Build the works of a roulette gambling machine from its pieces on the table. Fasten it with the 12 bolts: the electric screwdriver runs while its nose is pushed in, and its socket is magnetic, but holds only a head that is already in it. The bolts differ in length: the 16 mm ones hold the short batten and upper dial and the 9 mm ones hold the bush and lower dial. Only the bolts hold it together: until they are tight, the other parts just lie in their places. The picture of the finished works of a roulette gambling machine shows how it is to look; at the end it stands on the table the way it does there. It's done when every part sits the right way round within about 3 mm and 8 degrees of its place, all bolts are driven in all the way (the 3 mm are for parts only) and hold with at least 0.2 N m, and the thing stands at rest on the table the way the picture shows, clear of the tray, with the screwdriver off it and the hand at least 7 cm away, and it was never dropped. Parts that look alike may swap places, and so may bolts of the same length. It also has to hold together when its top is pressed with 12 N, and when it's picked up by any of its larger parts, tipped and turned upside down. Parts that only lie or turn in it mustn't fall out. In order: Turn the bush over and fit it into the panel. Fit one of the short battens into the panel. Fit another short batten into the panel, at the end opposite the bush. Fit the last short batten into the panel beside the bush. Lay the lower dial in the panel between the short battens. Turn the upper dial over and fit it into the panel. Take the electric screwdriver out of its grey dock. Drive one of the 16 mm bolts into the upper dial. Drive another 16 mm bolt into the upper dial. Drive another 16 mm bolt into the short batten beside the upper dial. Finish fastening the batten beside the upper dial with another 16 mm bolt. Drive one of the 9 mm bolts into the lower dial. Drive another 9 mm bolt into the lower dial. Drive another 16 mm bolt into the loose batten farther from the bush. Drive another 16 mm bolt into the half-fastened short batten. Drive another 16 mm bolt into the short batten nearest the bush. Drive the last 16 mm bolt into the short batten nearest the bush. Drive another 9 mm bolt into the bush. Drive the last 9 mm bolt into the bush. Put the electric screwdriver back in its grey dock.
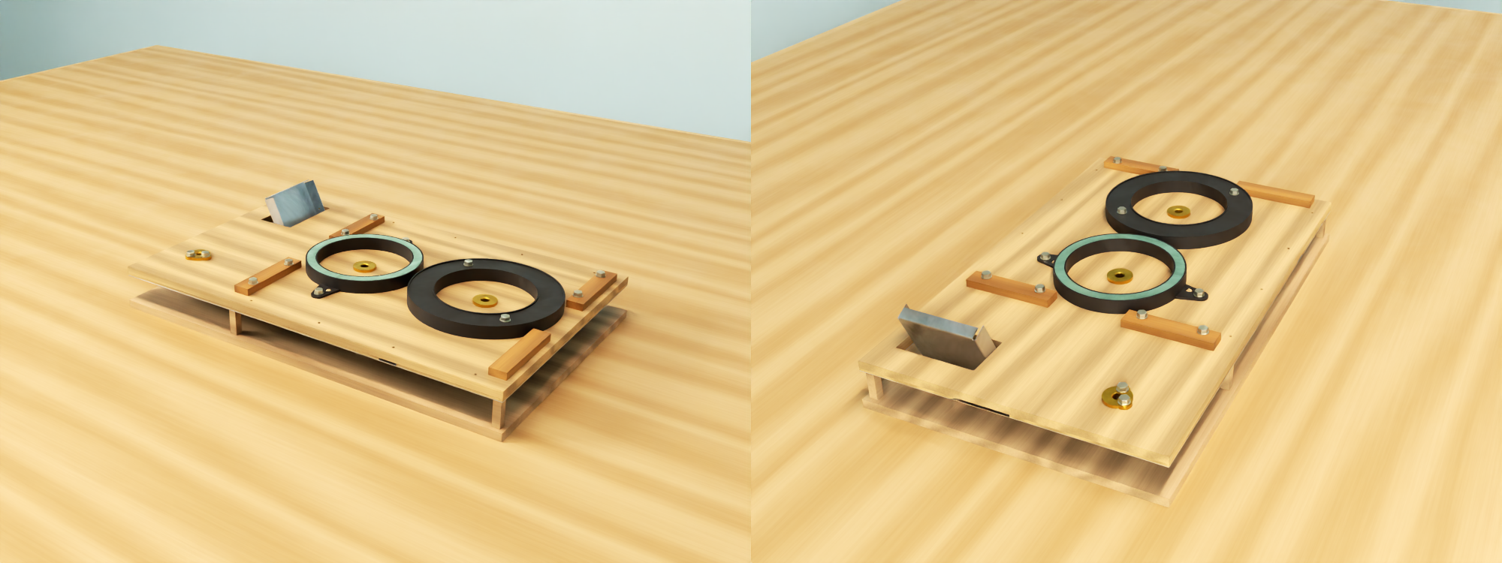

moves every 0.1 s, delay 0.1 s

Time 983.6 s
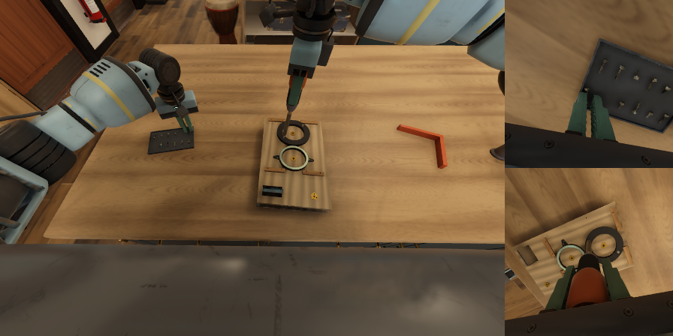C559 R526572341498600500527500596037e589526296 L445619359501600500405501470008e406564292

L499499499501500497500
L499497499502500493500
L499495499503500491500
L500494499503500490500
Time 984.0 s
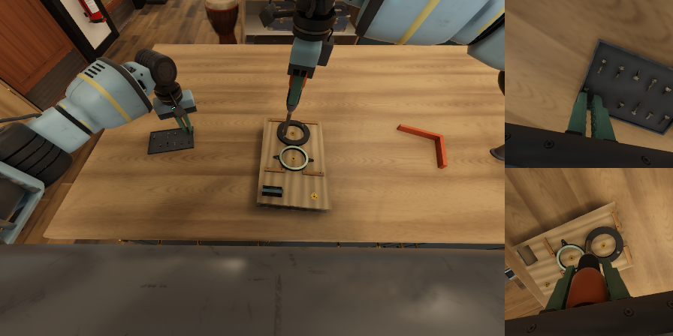C559 R526572341498600500527500596037e589526295 L445618358507600502405508470008e401565290

L500495499502500493500
L500498500501500497500
hold
hold
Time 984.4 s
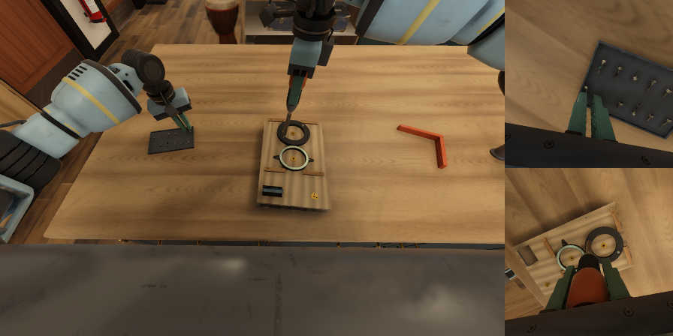C559 R526572341498600500527500596037e589526296 L445616358516599505406516470008e399565288

hold
hold
hold
hold
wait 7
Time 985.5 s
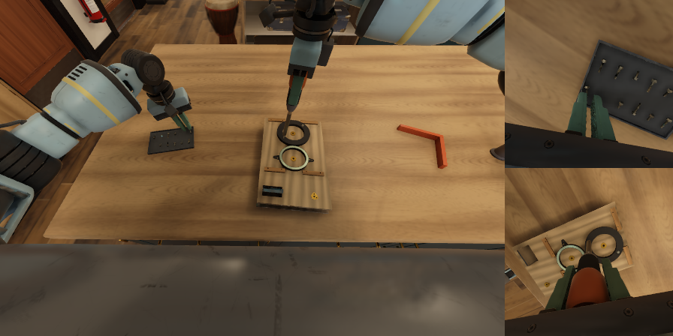C559 R526572341498600500527500596037e589526296 L445616358516599505406516470008e399565288

hold
hold
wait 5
L501501500501496498500
L503502500502491495500
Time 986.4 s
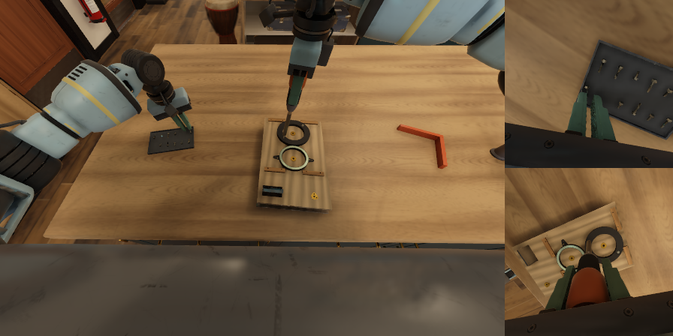C559 R526572341498600500527500596037e589526296 L445616358517598506407517468008e399566288

L503503500503489494500
L503504500502489494500
L502505500502492496500
L500506500
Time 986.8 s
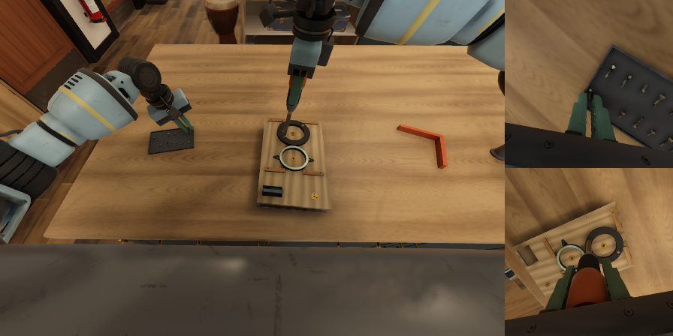C559 R526572341498600500527500596037e589526296 L446618358523597512415526455008e396569285

L500505500
hold
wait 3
L500503501500500500503
L500503501500500500503
